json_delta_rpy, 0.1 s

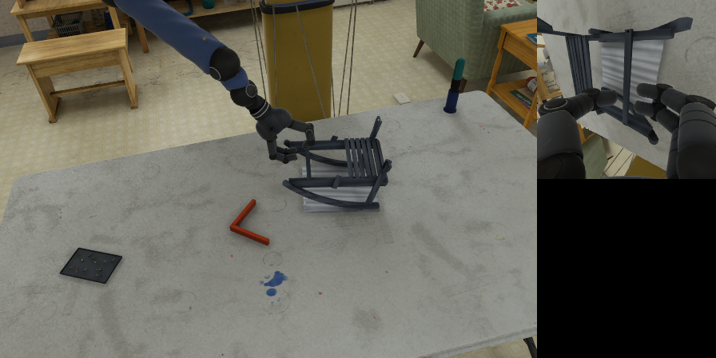R 785 -238 154, 16 57 -81, -21 -78 -59, 26, tips 0 -25 159, 15 24 160, -15 23 160. Base. Camera 1864 -512 1038, -74 11 -66, 21 97 -7

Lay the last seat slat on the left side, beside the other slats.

{"arm": {"position": {"x": 0.9, "y": 2.3, "z": 1.2}, "rotation": {"roll": -3.9, "pitch": 1.0, "yaw": 0.3}}}
